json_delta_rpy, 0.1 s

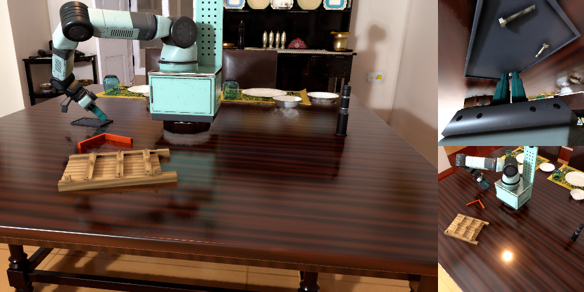R -22 -375 21, -34 55 -77, -85 -53 0, 10. Camera 1436 313 429, -94 -12 -33, -13 99 1

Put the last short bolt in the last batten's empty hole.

{"arm": {"grip": 0.00}}
